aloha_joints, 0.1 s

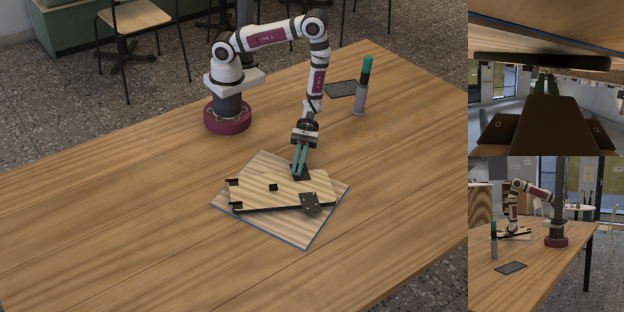R joints -36 60 122 -118 83 -23, 384 -1 52, 60 -72 -34, 76 64 -2, 6. Camera 1183 -754 1045, -63 42 -65, 55 83 0
[-0.633, 1.045, 2.129, -2.062, 1.456, -0.402, 0.07]

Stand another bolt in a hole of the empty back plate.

[-0.631, 1.049, 2.122, -2.063, 1.456, -0.405, 0.00]
